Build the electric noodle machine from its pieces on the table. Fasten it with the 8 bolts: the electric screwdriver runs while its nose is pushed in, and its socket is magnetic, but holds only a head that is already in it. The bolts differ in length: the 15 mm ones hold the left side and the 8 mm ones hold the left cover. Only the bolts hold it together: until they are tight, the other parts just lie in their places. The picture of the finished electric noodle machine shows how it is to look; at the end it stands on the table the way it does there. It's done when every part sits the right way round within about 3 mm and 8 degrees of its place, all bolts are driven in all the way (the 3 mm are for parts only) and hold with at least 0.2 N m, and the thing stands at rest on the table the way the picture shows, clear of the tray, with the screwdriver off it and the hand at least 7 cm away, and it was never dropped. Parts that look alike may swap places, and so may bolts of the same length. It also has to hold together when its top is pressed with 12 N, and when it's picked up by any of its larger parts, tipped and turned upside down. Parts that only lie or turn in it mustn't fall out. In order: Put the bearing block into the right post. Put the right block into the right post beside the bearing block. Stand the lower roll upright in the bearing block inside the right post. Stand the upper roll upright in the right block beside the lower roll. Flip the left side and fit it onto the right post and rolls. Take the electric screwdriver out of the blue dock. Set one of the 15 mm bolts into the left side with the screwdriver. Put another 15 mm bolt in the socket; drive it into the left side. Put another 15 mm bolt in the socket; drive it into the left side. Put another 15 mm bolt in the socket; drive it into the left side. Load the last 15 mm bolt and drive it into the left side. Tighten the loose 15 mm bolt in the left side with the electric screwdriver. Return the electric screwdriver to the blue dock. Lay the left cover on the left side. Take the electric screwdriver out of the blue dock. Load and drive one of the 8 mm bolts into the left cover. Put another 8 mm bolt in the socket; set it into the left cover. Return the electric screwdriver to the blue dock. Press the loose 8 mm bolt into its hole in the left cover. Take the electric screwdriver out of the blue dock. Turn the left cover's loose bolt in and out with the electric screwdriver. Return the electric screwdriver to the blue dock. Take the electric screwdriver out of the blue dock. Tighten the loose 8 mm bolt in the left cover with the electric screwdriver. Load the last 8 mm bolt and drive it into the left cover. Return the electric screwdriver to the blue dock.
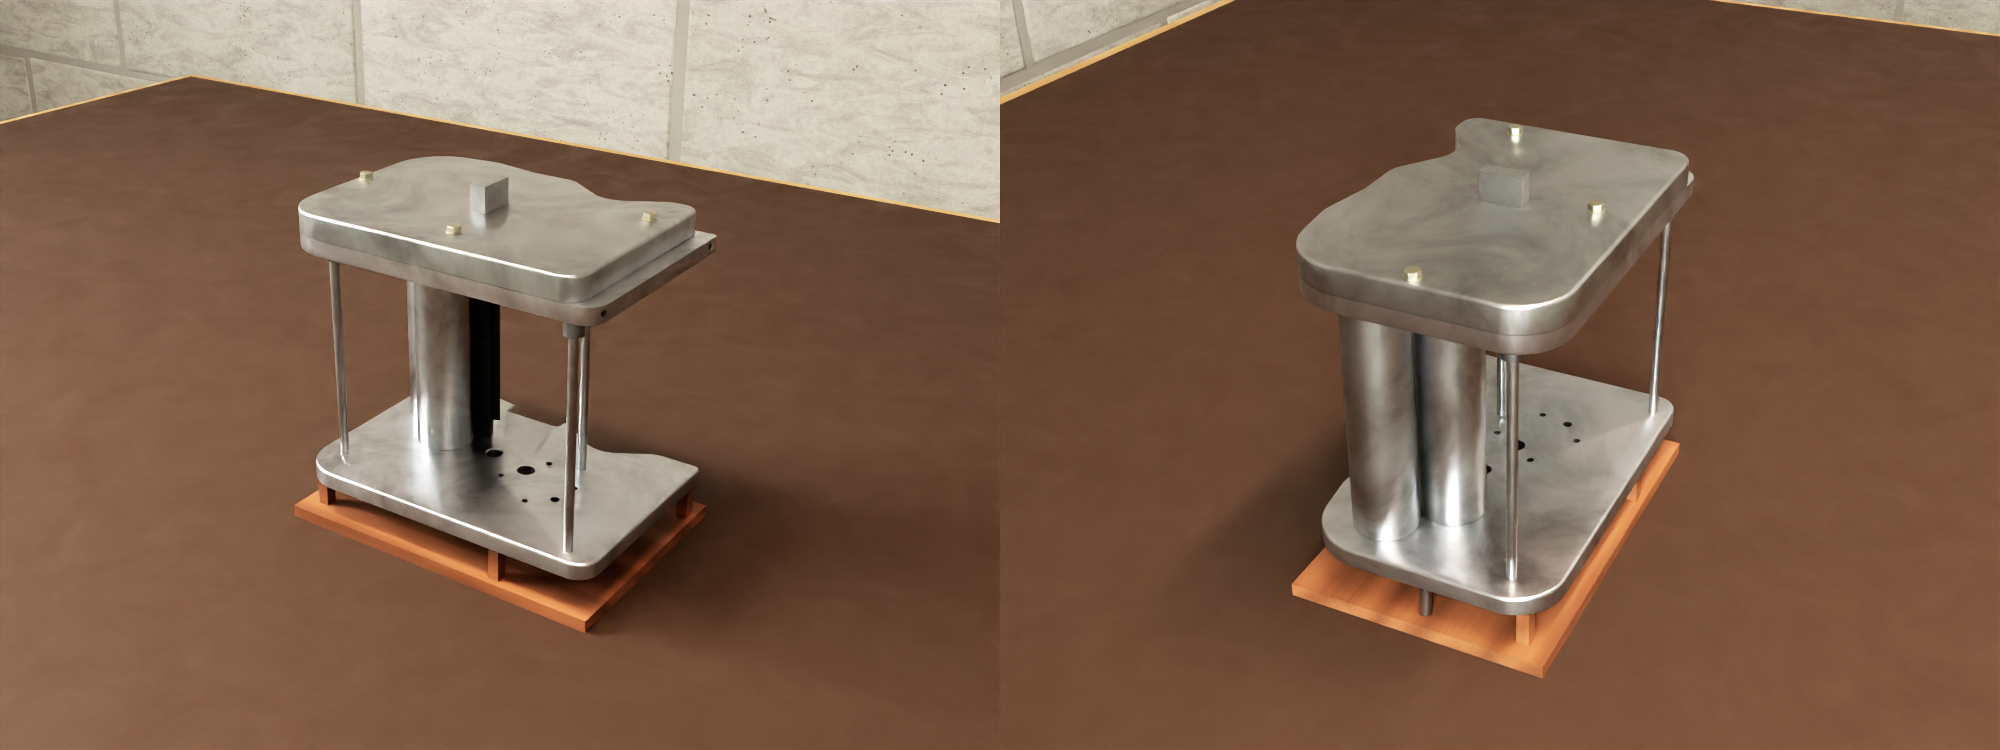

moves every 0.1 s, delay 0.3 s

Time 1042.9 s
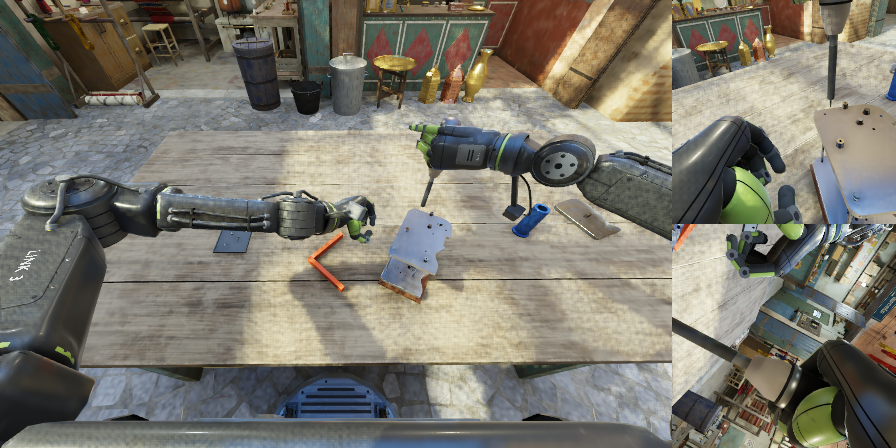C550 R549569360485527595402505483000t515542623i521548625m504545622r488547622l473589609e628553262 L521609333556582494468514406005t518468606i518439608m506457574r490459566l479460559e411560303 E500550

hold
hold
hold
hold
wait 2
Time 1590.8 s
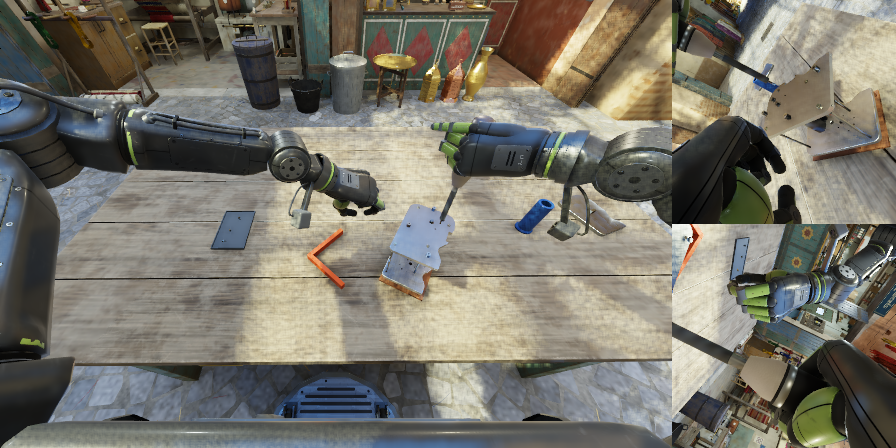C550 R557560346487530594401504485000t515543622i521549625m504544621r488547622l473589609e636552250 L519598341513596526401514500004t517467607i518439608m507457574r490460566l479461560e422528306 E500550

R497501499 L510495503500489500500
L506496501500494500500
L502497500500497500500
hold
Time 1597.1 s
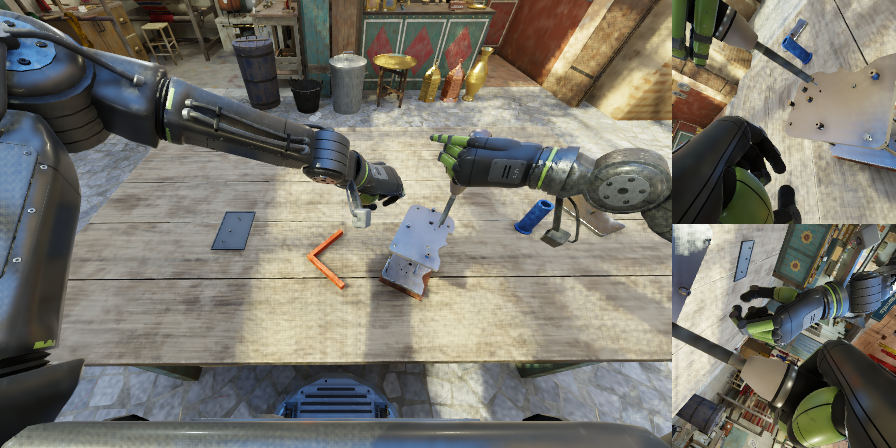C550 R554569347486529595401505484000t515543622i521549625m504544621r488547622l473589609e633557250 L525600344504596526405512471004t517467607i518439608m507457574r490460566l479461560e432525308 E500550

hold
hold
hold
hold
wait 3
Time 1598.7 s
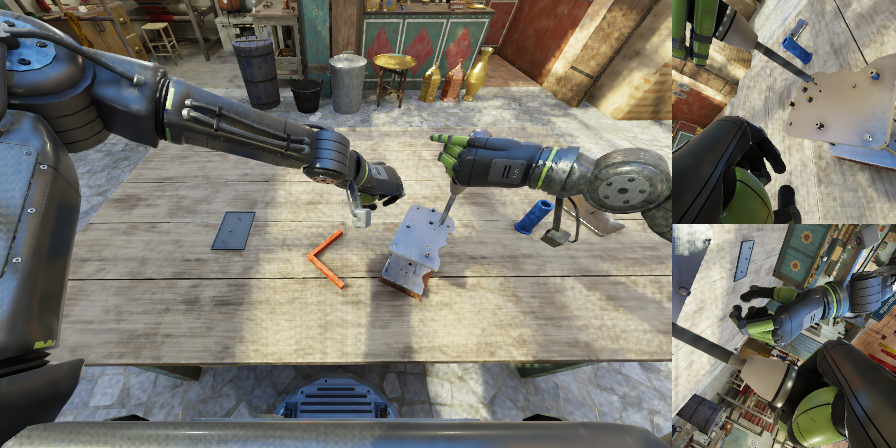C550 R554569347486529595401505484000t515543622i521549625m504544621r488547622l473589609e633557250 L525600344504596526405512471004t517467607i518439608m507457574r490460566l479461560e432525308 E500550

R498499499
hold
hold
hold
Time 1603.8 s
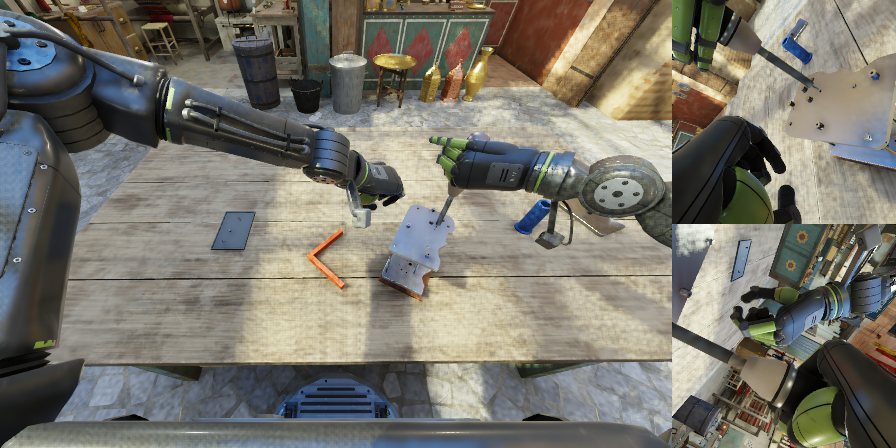C550 R554571347484528595402503483000t515543622i521549625m504544621r488547622l473589609e633558249 L525600344504596526405512471004t517467607i518439608m507457574r490460566l479461560e432525308 E500550

hold
hold
hold
hold
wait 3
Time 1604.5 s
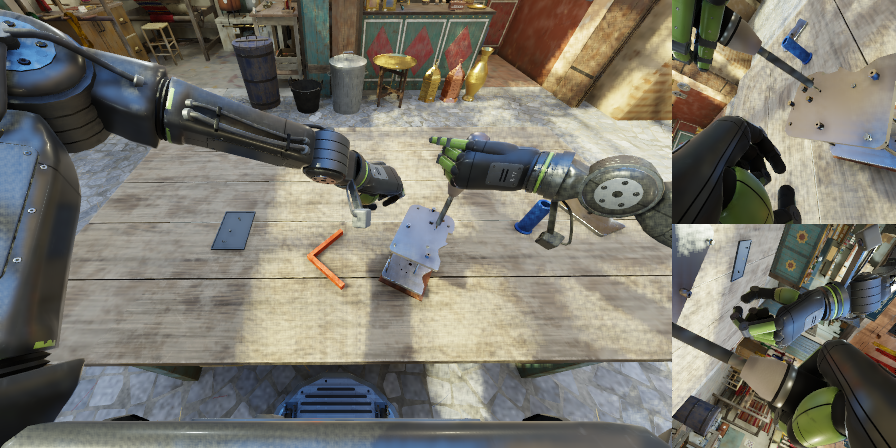C550 R554571347484528595402503483000t515543622i521549625m504544621r488547622l473589609e633558249 L525600344504596526405512471004t517467607i518439608m507457574r490460566l479461560e432525308 E500550

hold
hold
hold
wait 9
R498499499
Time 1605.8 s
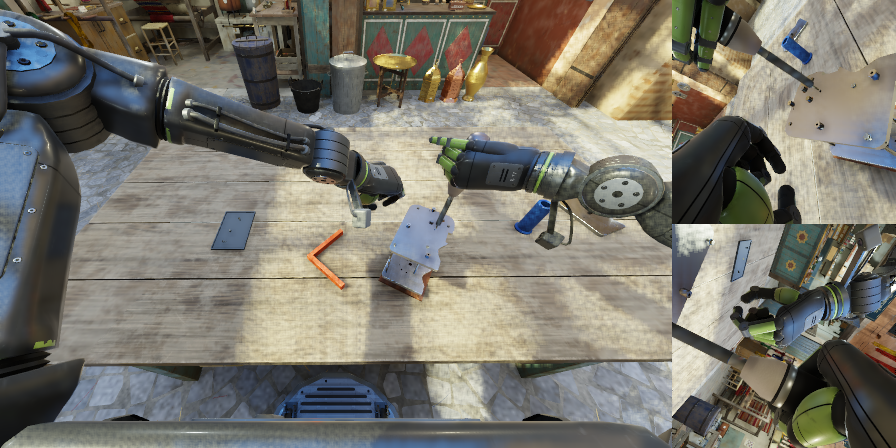C550 R554571347484528595402503483000t515543622i521549625m504544621r488547622l473589609e633558249 L525600344504596526405512471004t517467607i518439608m507457574r490460566l479461560e432525308 E500550

hold
hold
hold
hold
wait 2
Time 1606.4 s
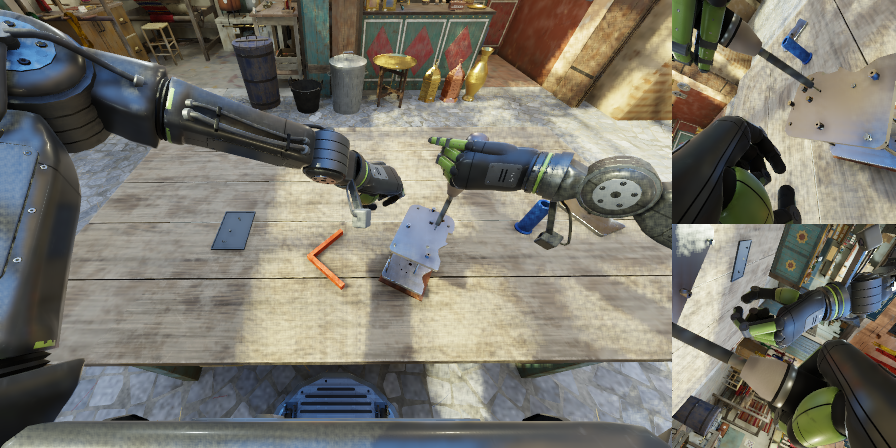C550 R554571347484528595402503483000t515543622i521549625m504544621r488547622l473589609e633558250 L525600344504596526405512471004t517467607i518439608m507457574r490460566l479461560e432525308 E500550

hold
hold
hold
hold
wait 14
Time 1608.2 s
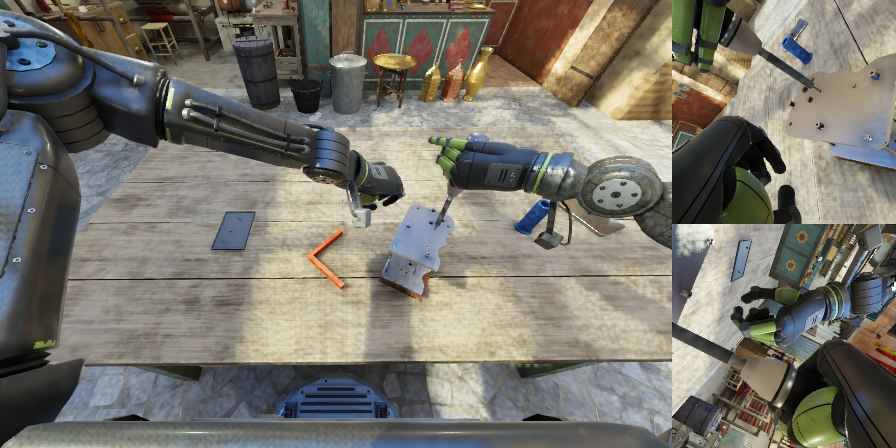C550 R554571347484528595402503483000t515543622i521549625m504544621r488547622l473589609e633558250 L525600344504596526405512471004t517467607i518439608m507457574r490460566l479461560e432525308 E500550

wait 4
R498497498
R498496498
hold
hold
hold
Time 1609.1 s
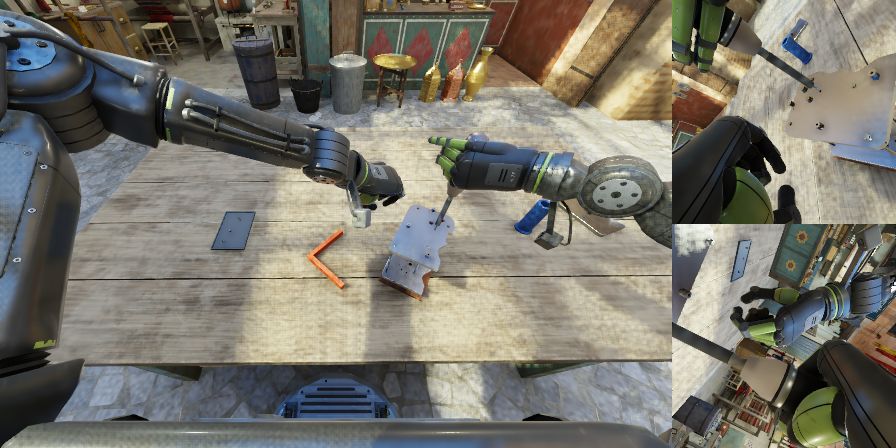C550 R554571347484528595402503483000t515543622i521549625m504544621r488547622l473589609e633558250 L525600344504596526405512471004t517467607i518439608m507457574r490460566l479461560e432525308 E500550

hold
hold
hold
hold
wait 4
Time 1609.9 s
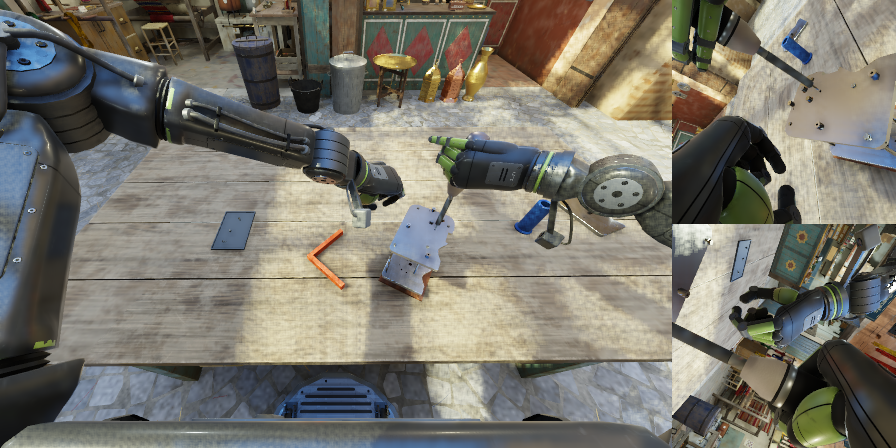C550 R554570347484528595402503483000t515543622i521549625m504544621r488547622l473589609e633558250 L525600344504596526405512471004t517467607i518439608m507457574r490460566l479461560e432525308 E500550

hold
hold
hold
hold
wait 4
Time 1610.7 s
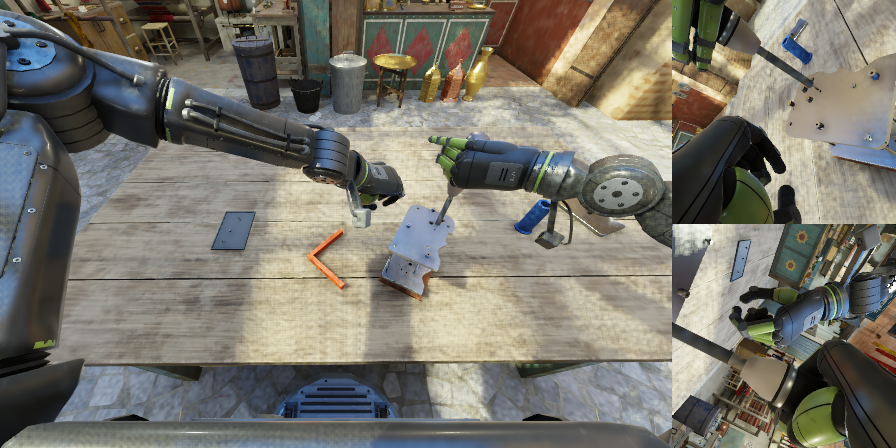C550 R554570347484528595402503483000t515543622i521549625m504544621r488547622l473589609e633558250 L525600344504596526405512471004t517467607i518439608m507457574r490460566l479461560e432525308 E500550

hold
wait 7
R500498499
hold
hold
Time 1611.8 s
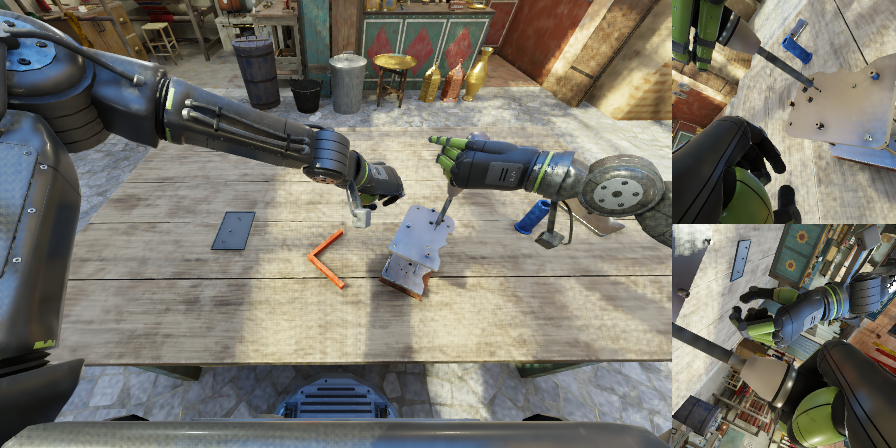C550 R554570347484528595402503483000t515543622i521549625m504544621r488547622l473589609e633558250 L525600344504596526405512471004t517467607i518439608m507457574r490460566l479461560e432525308 E500550

hold
hold
hold
hold
hold
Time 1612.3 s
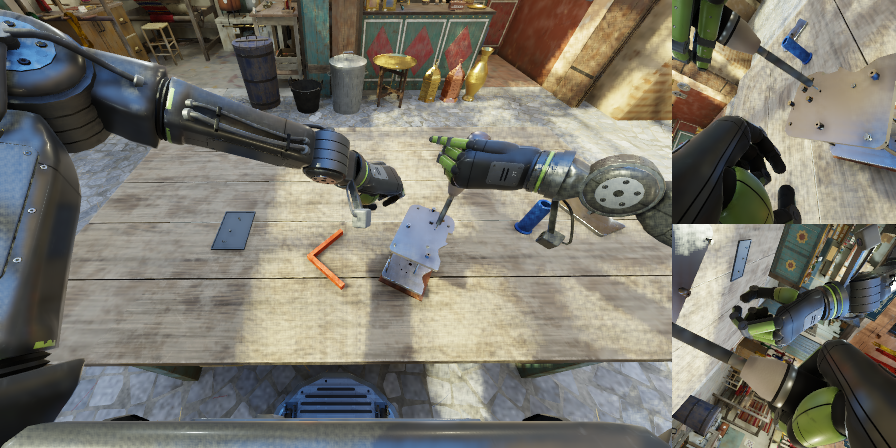C550 R554570347484528595402503483000t515543622i521549625m504544621r488547622l473589609e633558250 L525600344504596526405512471004t517467607i518439608m507457574r490460566l479461560e432525308 E500550

hold
hold
hold
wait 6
Rt507521491
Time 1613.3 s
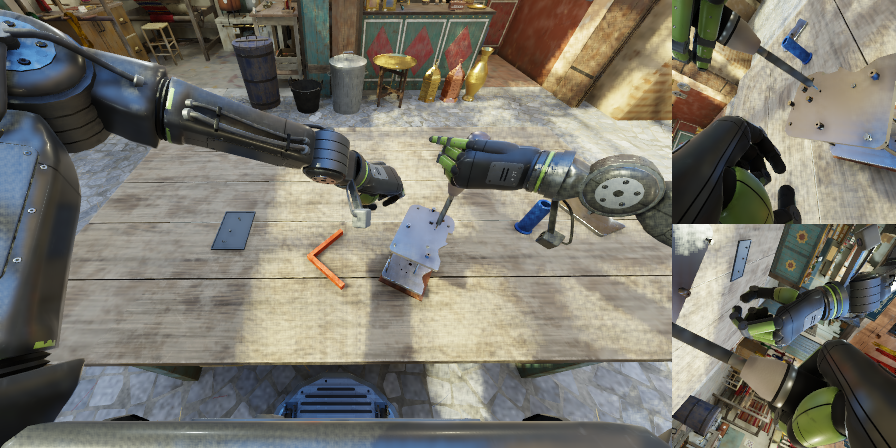C550 R554570347484528595402503483000t515543622i521549625m504544621r488547622l473589609e633558250 L525600344504596526405512471004t517467607i518439608m507457574r490460566l479461560e432525308 E500550

hold
hold
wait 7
R499499498 L499500499
R499502498 L499503499e503501499
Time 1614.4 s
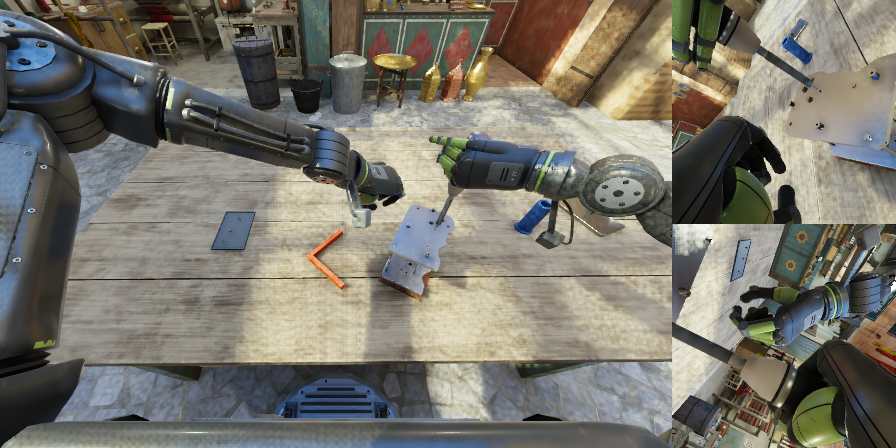C550 R554570347484528595402503483000t515543622i521549625m504544621r488547622l473589609e633558250 L525600344504596526405512471004t517467607i518439608m507457574r490460566l479461560e432525308 E500550

R499505498 L499505499
L499503498
hold
R498501500
hold
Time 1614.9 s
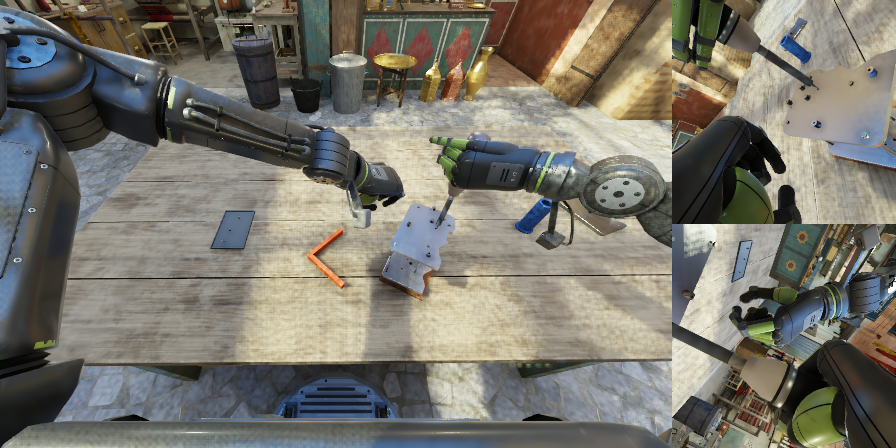C550 R558566346484528595402502483000t515543622i521549625m504544621r488547622l473589609e637553248 L528596344503596526405511471004t517467607i518439608m507457574r490460566l479461560e437520307 E500550

hold
hold
hold
hold
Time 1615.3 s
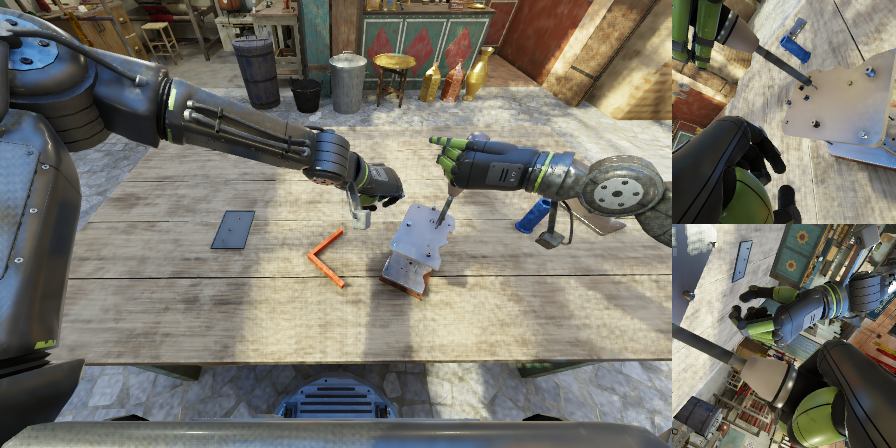C550 R558566346484528595402503483000t515543622i521549625m504544621r488547622l473589609e637553249 L528596344504596526405512471004t517467607i518439608m507457574r490460566l479461560e437520307 E500550

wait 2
R499498498 L499497499
R499494498e500495499 L499494499
R498493499 L499493499
hold
L499499499
L499498499
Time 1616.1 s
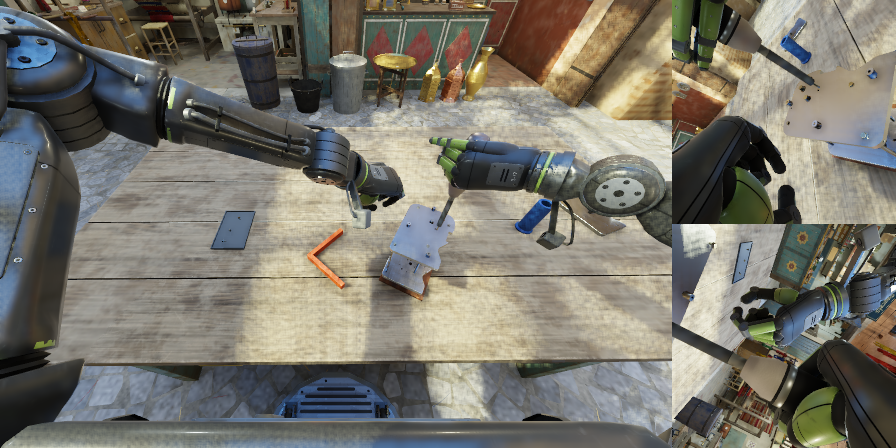C550 R558566346484528595402503483000t515543622i521549625m504544621r488547622l473589609e637553249 L528595344504596526405512471004t517467607i518439608m507457574r490460566l479461560e436520307 E500550

hold
hold
hold
hold
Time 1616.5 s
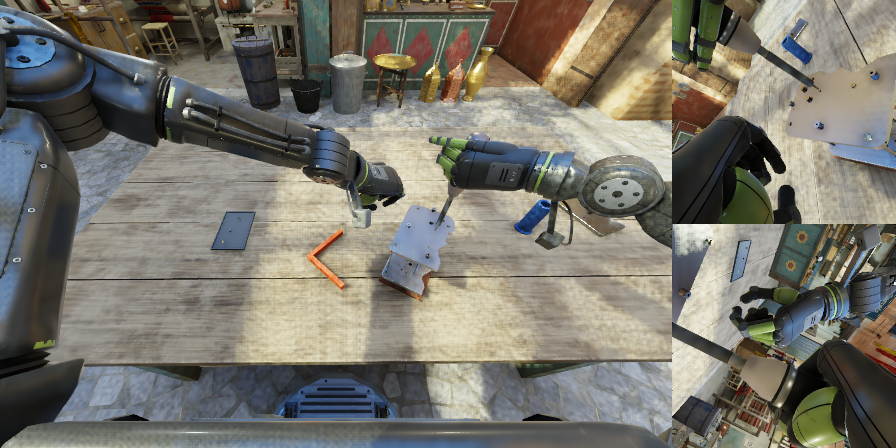C550 R554571347484528595402502483000t515543622i521549625m504544621r488547622l473589609e633558249 L525600344504596526405512471004t517467607i518439608m507457574r490460566l479461560e433524308 E500550

hold
hold
hold
hold
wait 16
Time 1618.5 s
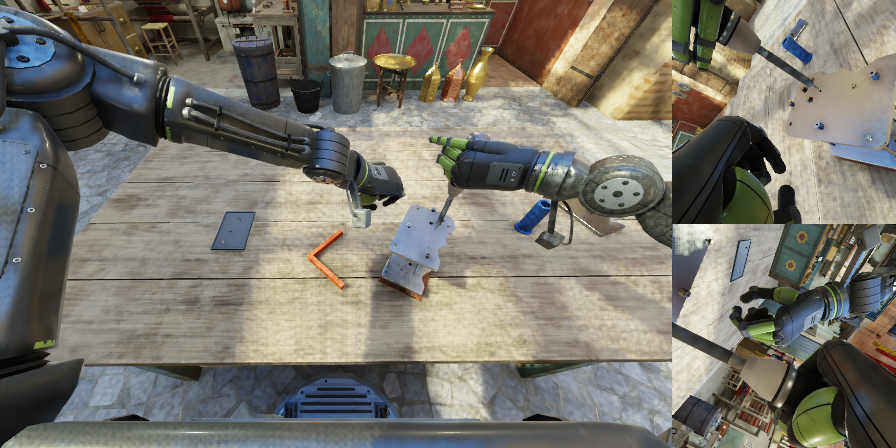C550 R554571347484528595402503483000t515543622i521549625m504544621r488547622l473589609e633558250 L525600344504596526405512471004t517467607i518439608m507457574r490460566l479461560e433524308 E500550

hold
hold
hold
hold
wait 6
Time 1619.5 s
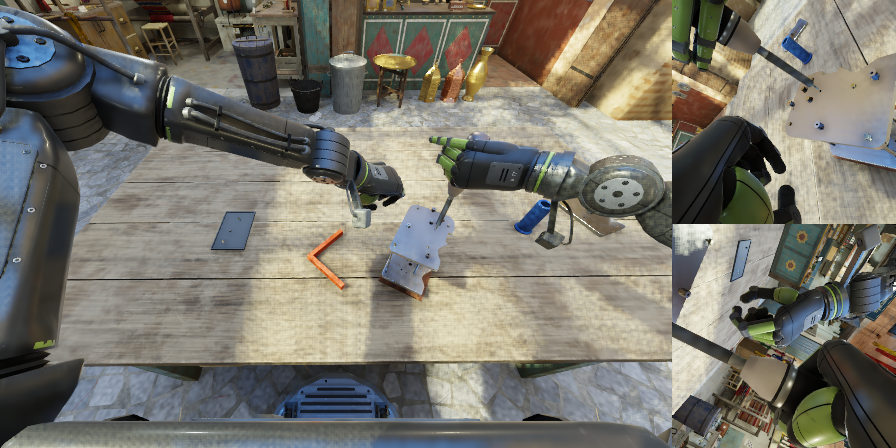C550 R554571347484528595402503483000t515543622i521549625m504544621r488547622l473589609e633558250 L525600344504596526405512471004t517467607i518439608m507457574r490460566l479461560e433524308 E500550

hold
hold
hold
hold
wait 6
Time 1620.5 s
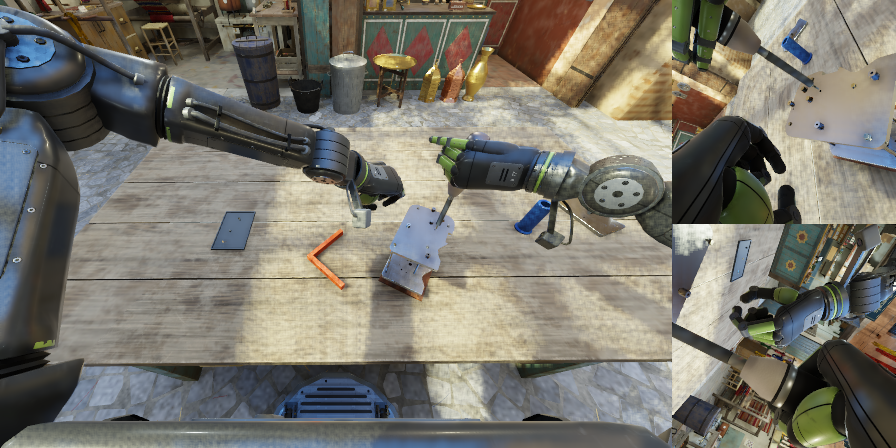C550 R554571347484528595402503483000t515543622i521549625m504544621r488547622l473589609e633558250 L525600344504596526405512471004t517467607i518439608m507457574r490460566l479461560e433524308 E500550

hold
hold
hold
hold
hold
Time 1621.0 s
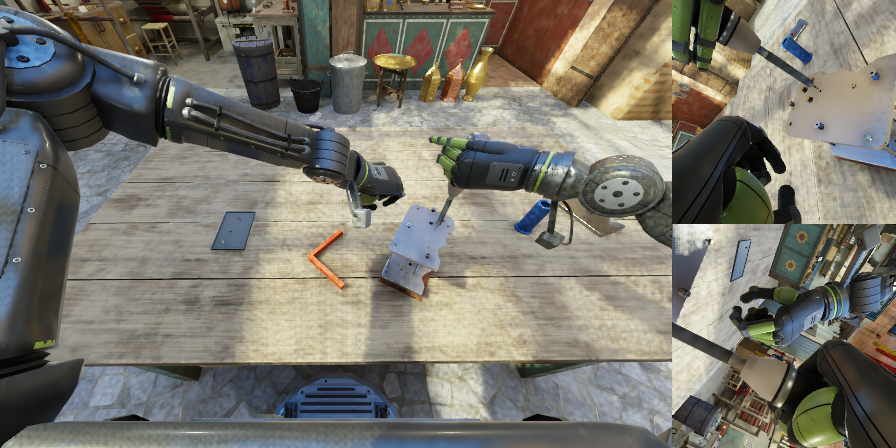C550 R554571347484528595402503483000t515543622i521549625m504544621r488547622l473589609e633558250 L525600344504596526405512471004t517467607i518439608m507457574r490460566l479461560e433524308 E500550

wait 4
Rt506521491
hold
hold
hold
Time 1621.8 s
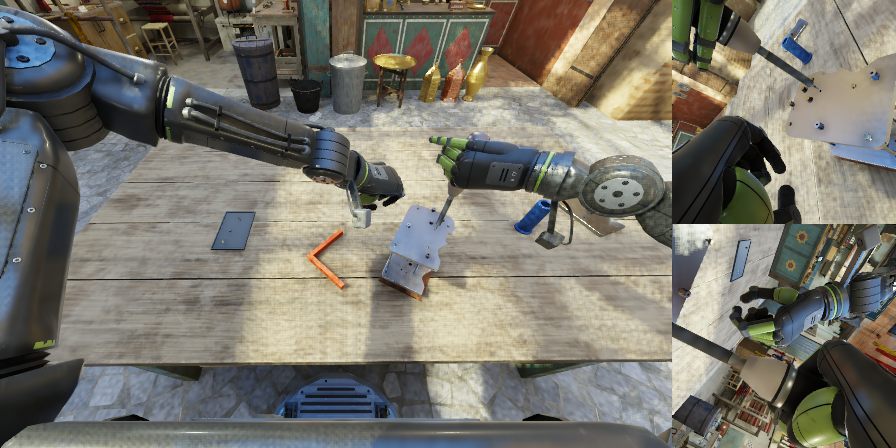C550 R554571347484528595402503483000t515543622i521549625m504544621r488547622l473589609e633558250 L525600344504596526405512471004t517467607i518439608m507457574r490460566l479461560e433524308 E500550

hold
hold
hold
hold
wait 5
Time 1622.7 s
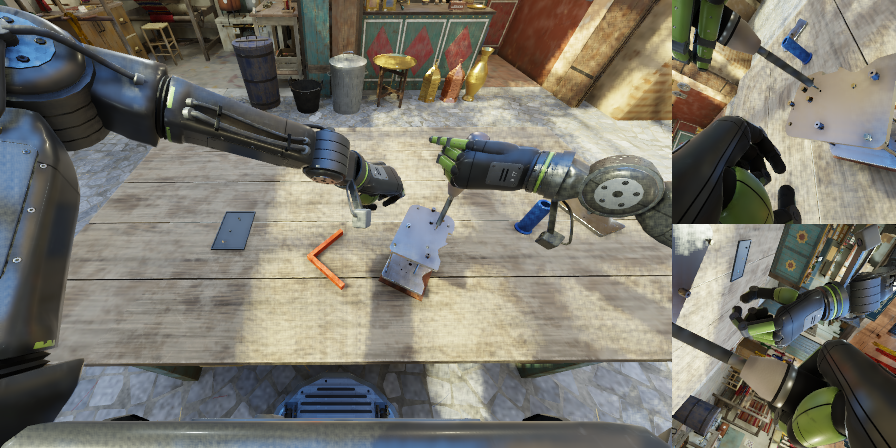C550 R554571347484528595402503483000t515543622i521549625m504544621r488547622l473589609e633558250 L525600344504596526405512471004t517467607i518439608m507457574r490460566l479461560e433524308 E500550

hold
hold
hold
hold
R498497499
R498497499500500501500
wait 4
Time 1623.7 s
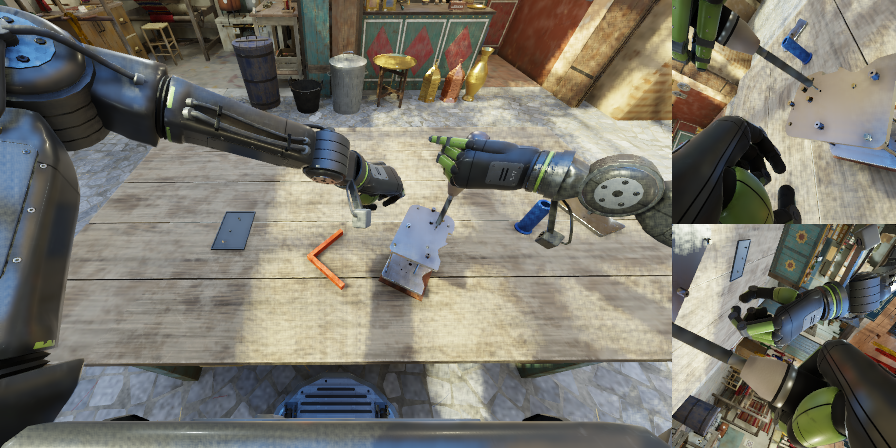C550 R554570347484527595402502483000t515543622i521549625m504544621r488547622l473589609e633558250 L525600344504596526405512471004t517467607i518439608m507457574r490460566l479461560e433524308 E500550

hold
hold
hold
hold
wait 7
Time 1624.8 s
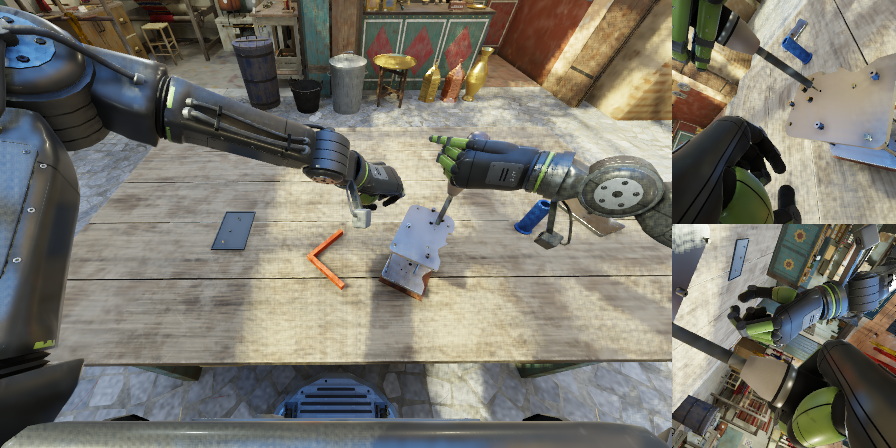C550 R554570347484527595402501483000t515543622i521549625m504544621r488547622l473589609e633558250 L525600344504596526405512471004t517467607i518439608m507457574r490460566l479461560e433524308 E500550

hold
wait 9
R499498498499500499500
R499499499
R499499499
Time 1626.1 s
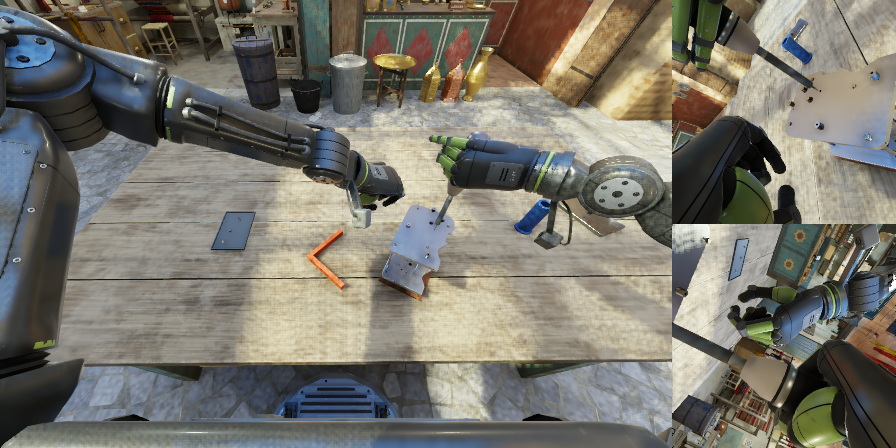C550 R554570347484527595402501483000t515543622i521549625m504544621r488547622l473589609e633558250 L525600344504596526405512471004t517467607i518439608m507457574r490460566l479461560e433524308 E500550

hold
hold
hold
hold
hold
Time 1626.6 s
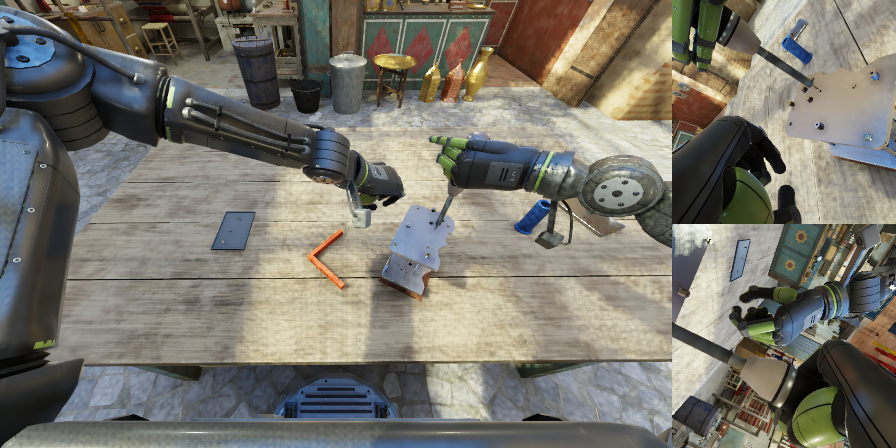C550 R554571347484528595402502483000t515543622i521549625m504544621r488547622l473589609e633558250 L525600344504596526405512471004t517467607i518439608m507457574r490460566l479461560e433524308 E500550

hold
hold
hold
hold
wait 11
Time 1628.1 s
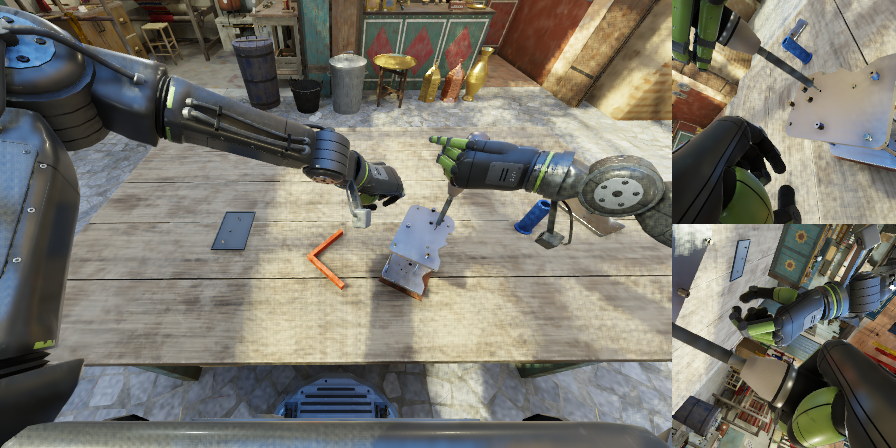C550 R554571347484528595402502483000t515543622i521549625m504544621r488547622l473589609e633558250 L525600344504596526405512471004t517467607i518439608m507457574r490460566l479461560e433524308 E500550

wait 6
R499500498 L499502499
R499503498 L499505499
R499504499 L499504499
hold
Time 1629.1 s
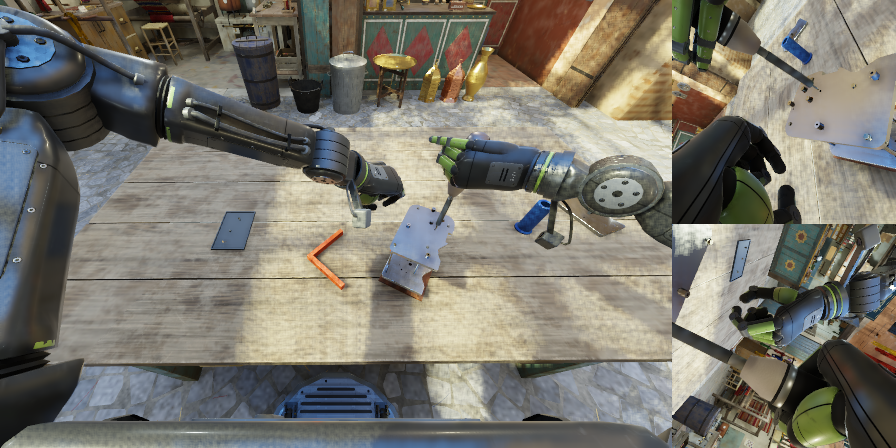C550 R554571347484528595402502483000t515543622i521549625m504544621r488547622l473589609e633558250 L525600344504596526405512471004t517467607i518439608m507457574r490460566l479461560e433524308 E500550

hold
hold
hold
hold
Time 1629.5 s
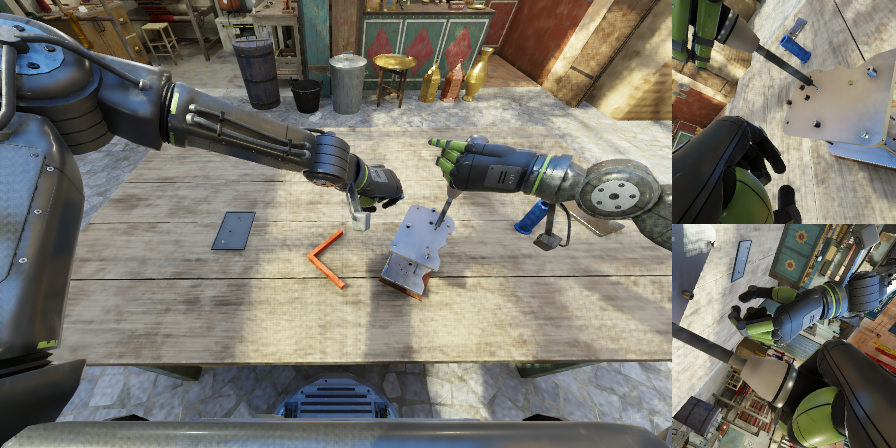C550 R554572347484528595402502483000t515543622i521549625m504544621r488547622l473589609e633558249 L525602345504596527405512471004t517467607i518439608m507457574r490460566l479461560e433525308 E500550

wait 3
Rt507522491
R498498499 L499498499
R498495499 L499495499
R499493499e500493499 L499493499
R499493498t507522490 L499494498
hold
hold
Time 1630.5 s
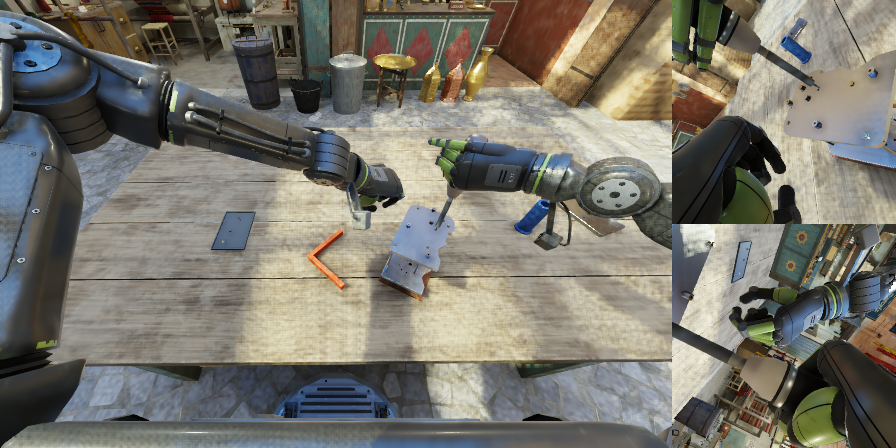C550 R554571347484529594402502483000t515543622i521549625m504544621r488547622l473589609e633558250 L525601345504596526405512471004t517467607i518439608m507457574r490460566l479461560e433525308 E500550

hold
hold
hold
hold
hold
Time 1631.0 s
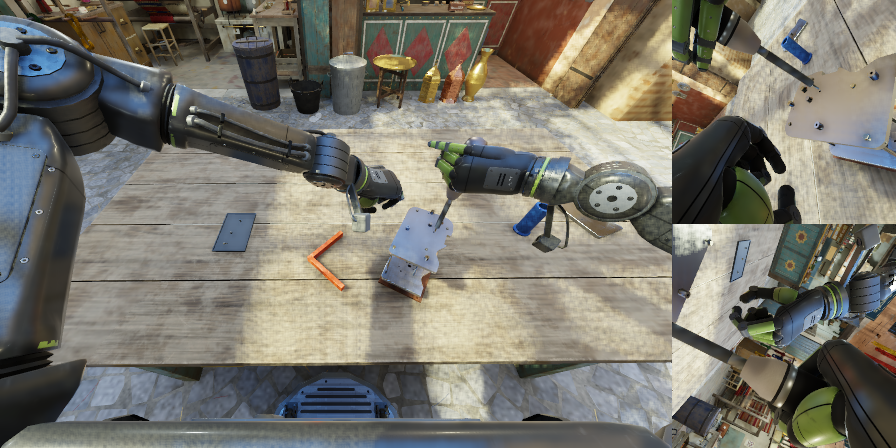C550 R554573347484528595402502483000t515543622i521549625m504544621r488547622l473589609e633558249 L525602344503596526405511471004t517467607i518439608m507457574r490460566l479461560e433526308 E500550

hold
hold
L499499499
hold
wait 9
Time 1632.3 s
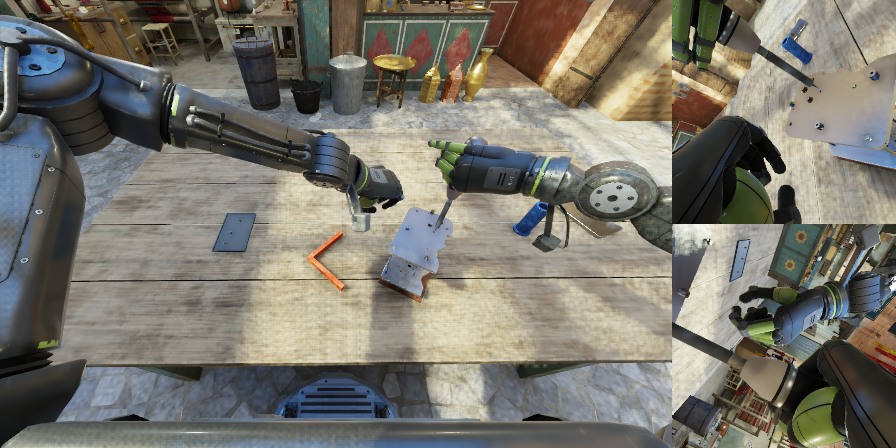C550 R554573347484528595402502483000t515543622i521549625m504544621r488547622l473589609e633558249 L525602344504596526405512471004t517467607i518439608m507457574r490460566l479461560e433526308 E500550

hold
hold
hold
hold
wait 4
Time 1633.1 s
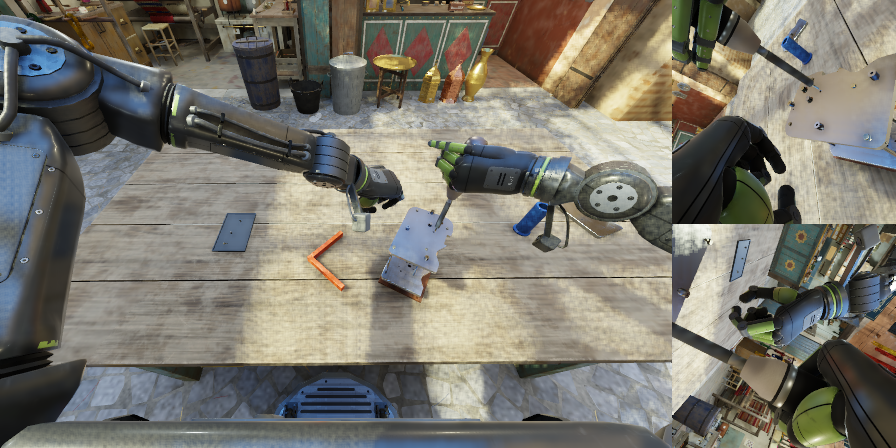C550 R554573347484528595402502483000t515543622i521549625m504544621r488547622l473589609e633558249 L525602344504596526405512471004t517467607i518439608m507457574r490460566l479461560e433526308 E500550

hold
hold
hold
hold
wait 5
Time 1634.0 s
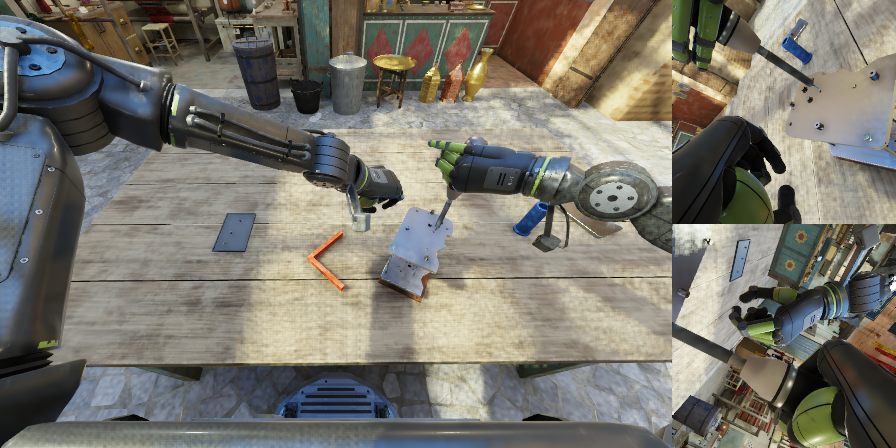C550 R554573347484528595402502483000t515543622i521549625m504544621r488547622l473589609e633558249 L525602344504596526405512471004t517467607i518439608m507457574r490460566l479461560e433526308 E500550

hold
hold
hold
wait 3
R499497499500500500500
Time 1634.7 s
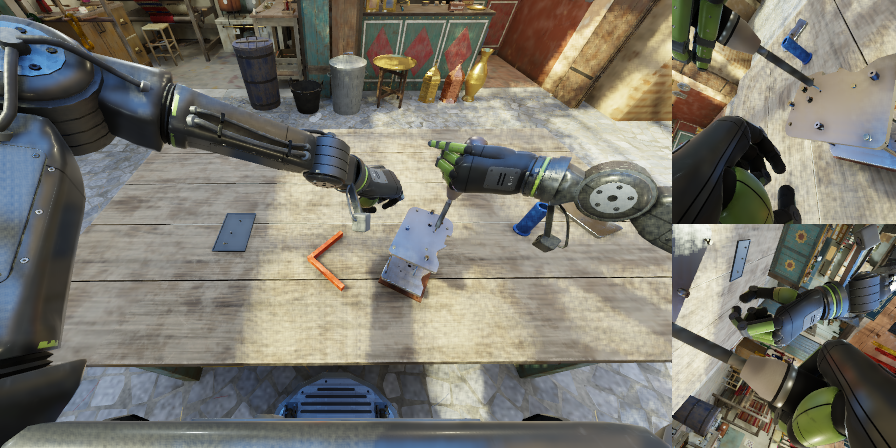C550 R554573347484528595402502483000t515543622i521549625m504544621r488547622l473589609e633558249 L525602344504596526405512471004t517467607i518439608m507457574r490460566l479461560e433526308 E500550

hold
R499497499
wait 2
R498498499
hold
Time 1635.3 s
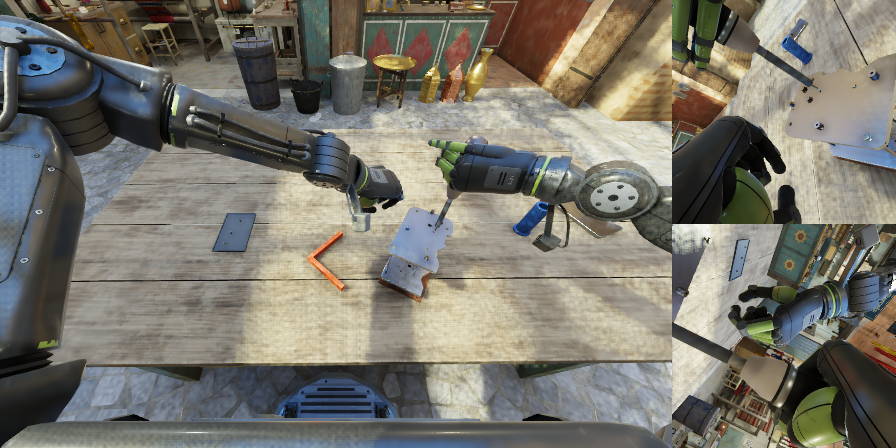C550 R554572347484528595402502483000t515543622i521549625m504544621r488547622l473589609e633558249 L525602344504596526405512471004t517467607i518439608m507457574r490460566l479461560e433526308 E500550

hold
hold
hold
hold
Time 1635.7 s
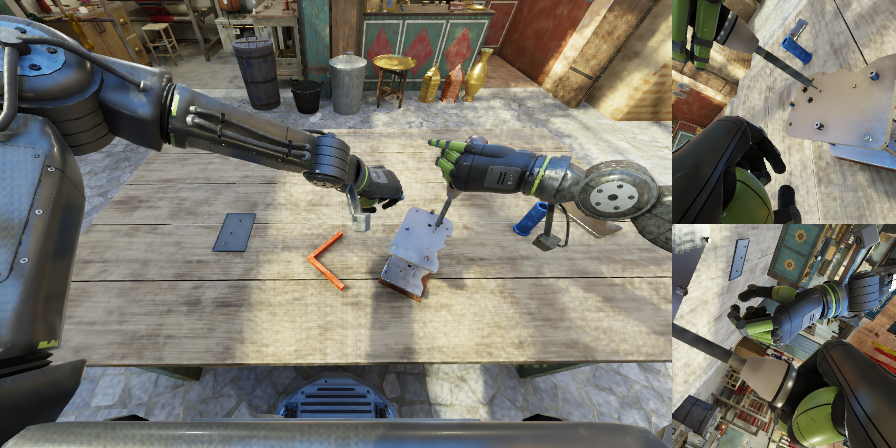C550 R554572347484528595402502483000t515543622i521549625m504544621r488547622l473589609e633558249 L525602344504596526405512471004t517467607i518439608m507457574r490460566l479461560e433526308 E500550

hold
hold
hold
hold
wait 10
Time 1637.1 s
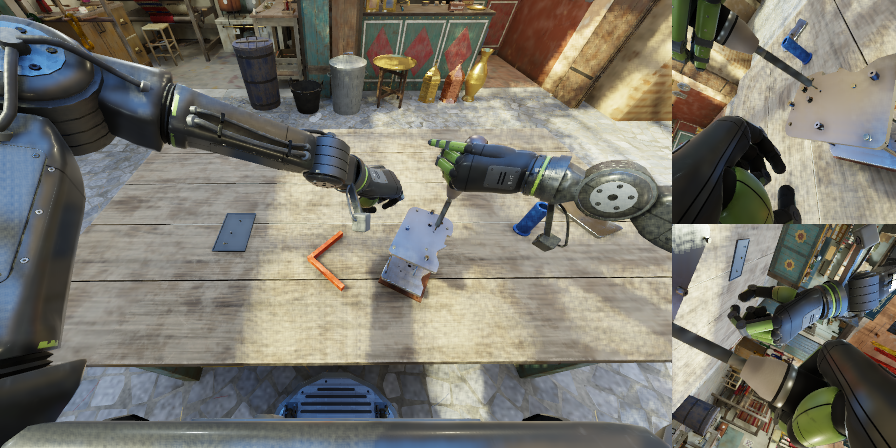C550 R554572347484528595402502483000t515543622i521549625m504544621r488547622l473589609e633558249 L525602344504596526405512471004t517467607i518439608m507457574r490460566l479461560e433526308 E500550

hold
hold
hold
hold
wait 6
